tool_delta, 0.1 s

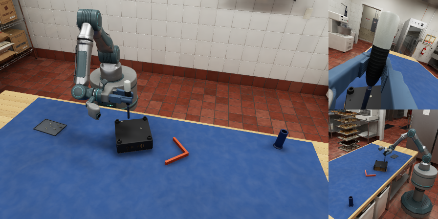R -143 643 948, 98 2 -18, -18 -1 -98, 26. Base. Camera 884, 2 59 81, 100 -3 0

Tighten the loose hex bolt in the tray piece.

R482492469503501501474 B500500500
